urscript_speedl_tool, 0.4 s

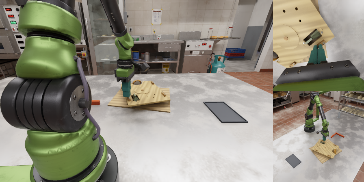R -47 254 514, 0 100 -1, -25 -1 -97, 5. Camera 314, -1 43 90, 100 1 0

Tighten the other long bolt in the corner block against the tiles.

speedl(in_tool([0.004, -0.007, 0.000, 0.01, 0.00, 1.44]), a=5)
rq_move(238)
